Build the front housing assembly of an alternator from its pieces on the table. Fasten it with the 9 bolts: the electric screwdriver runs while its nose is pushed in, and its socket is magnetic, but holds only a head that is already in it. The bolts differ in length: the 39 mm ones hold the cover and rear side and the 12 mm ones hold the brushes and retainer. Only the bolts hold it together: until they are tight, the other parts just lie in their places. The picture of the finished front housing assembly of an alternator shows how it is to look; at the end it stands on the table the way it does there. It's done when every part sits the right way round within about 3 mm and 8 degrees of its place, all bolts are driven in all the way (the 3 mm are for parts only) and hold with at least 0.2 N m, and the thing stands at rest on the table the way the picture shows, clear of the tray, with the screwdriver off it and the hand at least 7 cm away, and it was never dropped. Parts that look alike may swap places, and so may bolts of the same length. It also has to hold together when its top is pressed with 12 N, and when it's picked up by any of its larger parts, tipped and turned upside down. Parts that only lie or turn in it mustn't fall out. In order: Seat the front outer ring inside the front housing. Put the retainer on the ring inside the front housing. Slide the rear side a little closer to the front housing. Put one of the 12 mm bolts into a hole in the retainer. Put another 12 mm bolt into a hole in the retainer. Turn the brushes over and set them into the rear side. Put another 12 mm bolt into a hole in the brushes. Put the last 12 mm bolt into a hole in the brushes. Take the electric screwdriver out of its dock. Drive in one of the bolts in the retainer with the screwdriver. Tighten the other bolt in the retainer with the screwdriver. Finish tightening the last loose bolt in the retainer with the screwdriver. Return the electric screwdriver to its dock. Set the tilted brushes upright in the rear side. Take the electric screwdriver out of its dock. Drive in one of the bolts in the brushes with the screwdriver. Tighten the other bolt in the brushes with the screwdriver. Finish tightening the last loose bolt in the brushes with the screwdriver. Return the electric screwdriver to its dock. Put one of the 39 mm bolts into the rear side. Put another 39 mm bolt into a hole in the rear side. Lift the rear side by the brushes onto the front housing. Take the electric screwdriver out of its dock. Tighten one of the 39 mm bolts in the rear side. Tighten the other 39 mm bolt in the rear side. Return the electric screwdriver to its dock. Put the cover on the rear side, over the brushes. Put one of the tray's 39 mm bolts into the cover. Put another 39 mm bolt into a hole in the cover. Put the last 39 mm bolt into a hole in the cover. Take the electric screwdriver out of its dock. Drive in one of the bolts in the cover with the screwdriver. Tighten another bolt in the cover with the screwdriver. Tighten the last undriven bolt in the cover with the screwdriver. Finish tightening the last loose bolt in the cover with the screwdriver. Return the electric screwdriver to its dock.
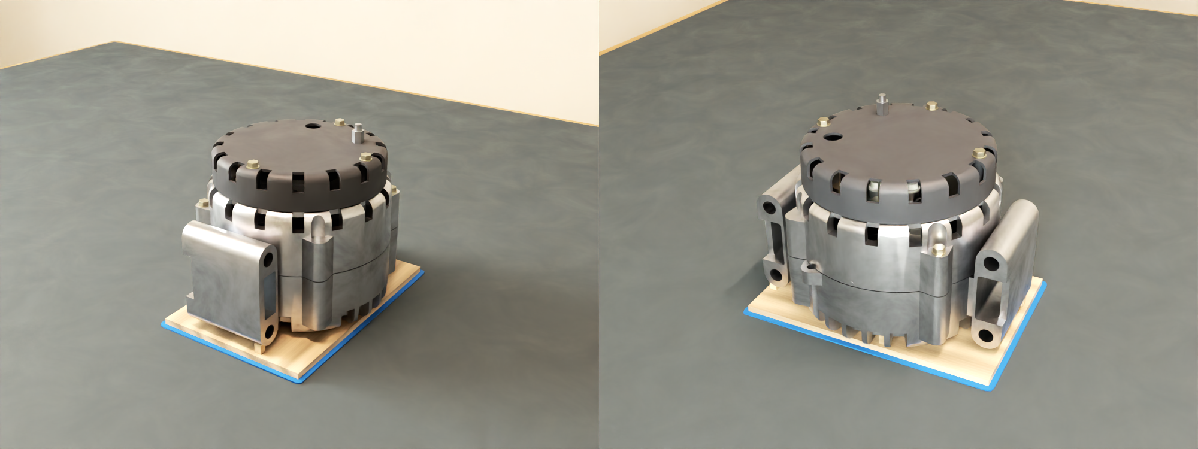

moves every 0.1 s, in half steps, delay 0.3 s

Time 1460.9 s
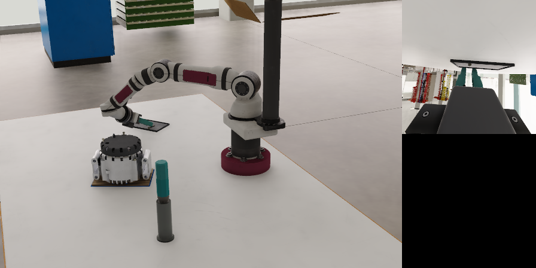C521 R443697782550551570418500558013

hold
R500502500
hold
R500502500500500500487
hold
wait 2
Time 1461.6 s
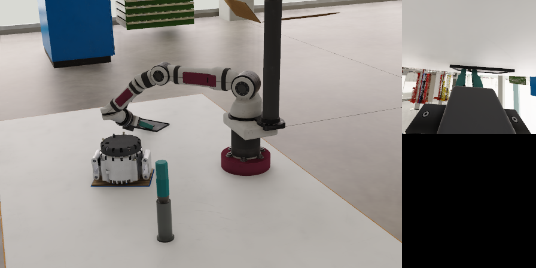C521 R443699782550550571418500558013

R500496500
R500484500
R500474500
R500472500
R500480500
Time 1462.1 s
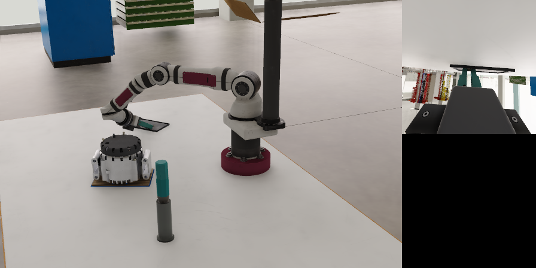C521 R443698782549551571418500557008

R500490500
hold
hold
hold
hold
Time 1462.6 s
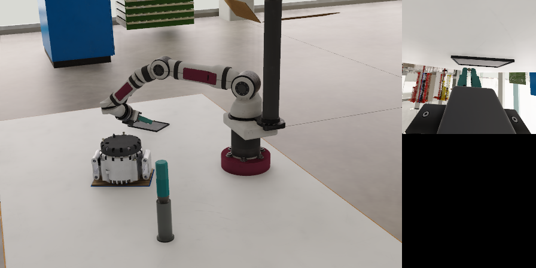C521 R443693782550551571418500558008

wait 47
R499498496
R494488478496504504500
R489476458488508508500
R485466438484514512500
R482458424481518515500
R482454411477520516500
R480454404476520519500
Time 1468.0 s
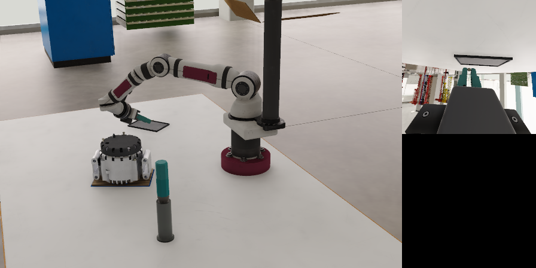C521 R441690775550556566420499561008

R483458402475520520500
R488462400475520520500
R488466400476522522500
R492470402478522523500
R496472404479522524500
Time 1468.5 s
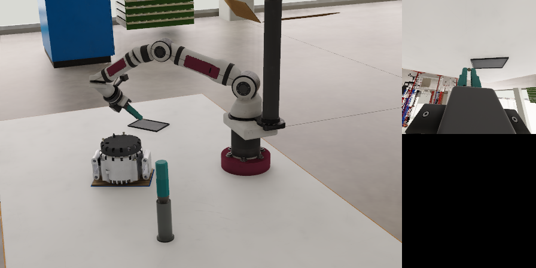C521 R436678750547576544432500573008

R500470408479520524500
R501468409479520524500
R503468411480522526500
R504470412482522527500
R505472414483520526500
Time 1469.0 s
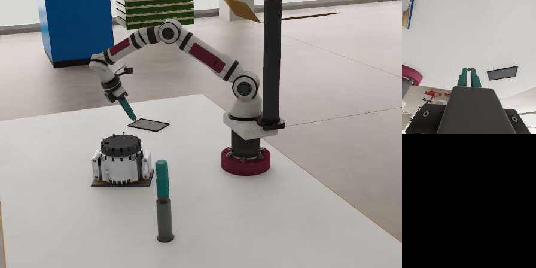C521 R434670725534592522447500584008

R511470417485520528500
R517470420485520528500
R519470423487520528500
R520472427487520528500
R520474430489520529500
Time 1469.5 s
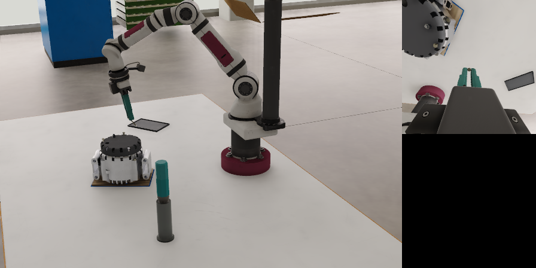C521 R436661699508600503465500594008

R519474434490520528500
R519480437492520529500
R520488439492520529500
R520496444493520528500
R517502450494518527500
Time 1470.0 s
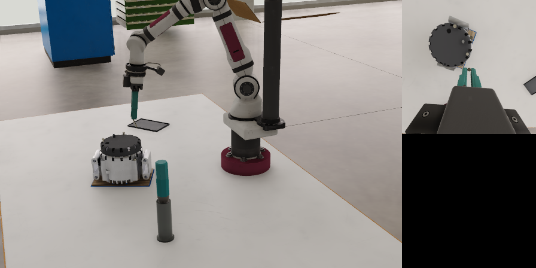C521 R440655683483599497482500598008

R513506458496514522500
R510508466496510517500
R507516478497504508500
R503522486498500504500
R500516494499500501500
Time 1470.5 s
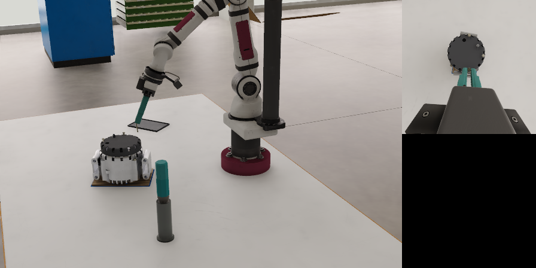C521 R445655670459591498498501600008

hold
R500500500
hold
hold
hold
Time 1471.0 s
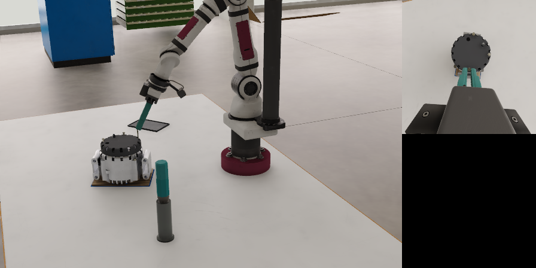C521 R445658667456590498499502600008

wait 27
R500504500
R500508500
R500510500
R500508500
R500506500
R500504500
R500504500
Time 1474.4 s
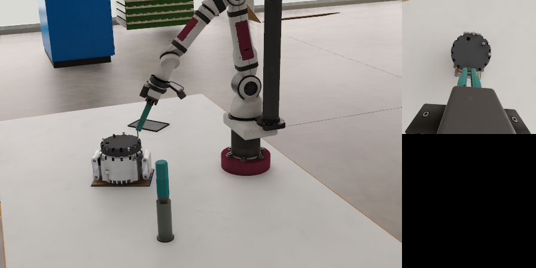C521 R445660667456590498499502600008

R501504501
R501504501
R500504500
R500504497
R500504497
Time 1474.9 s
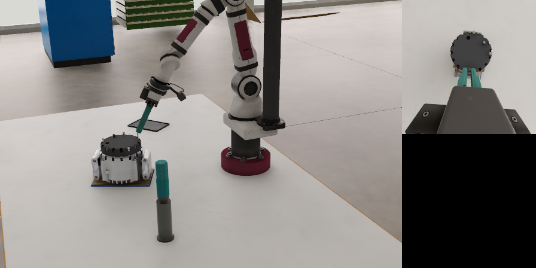C521 R445661667456590498499502600008

R500506500
R500510500
R500512500
R500510500
R500508500
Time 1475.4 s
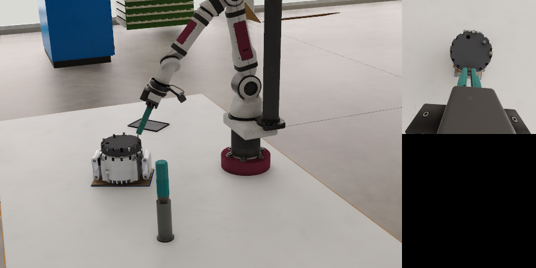C521 R445662667456590498499502600008

R500508500
R500508500
R500508500
R500508500
R500508500
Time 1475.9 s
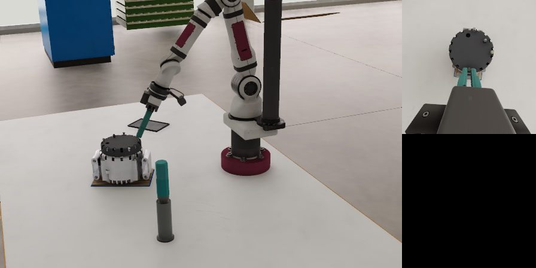C521 R445665667456590498499502600008

R500506500
R500506500
R500506500
R500504500
hold
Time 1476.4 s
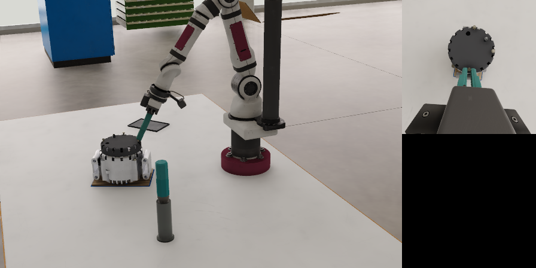C521 R445667667456590498499502600008

hold
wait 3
R500500500500500500515
R500500500500500500505
hold
hold
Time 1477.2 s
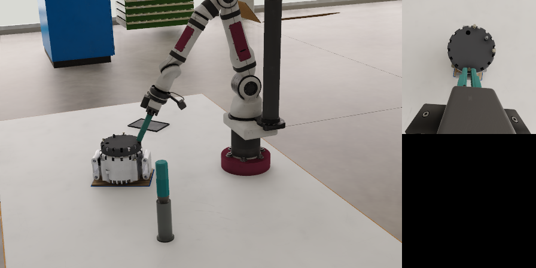C521 R445668667456590498499502600008

hold
R500496500
R501490499
R501482499
R499478499
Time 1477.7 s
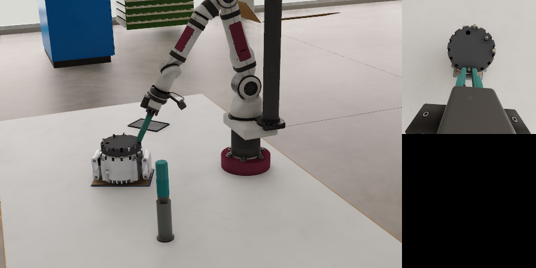C521 R445668667456590498499502600013

R499478499
R500478500
R500484500
hold
hold
